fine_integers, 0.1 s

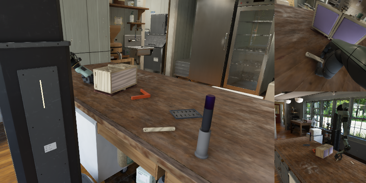R 423 -504 -3, 11 -23 -97, -90 -44 1, 10, tips 22 36 128, 23 76 130, 8 52 90, -13 48 80. Base. Camera -886 163 425, 70 -63 -32, -66 -75 2
42309,-50420,-260,25275,-15802,3265,971,2244,3563,12842,2348,7641,13021,824,5247,8971,-1332,4842,7964,0,0,0

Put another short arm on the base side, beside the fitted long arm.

42288,-50434,-273,25259,-15793,3235,598,2216,3679,12853,2433,7250,13023,820,5260,8906,-1330,4843,7973,-12,0,-2
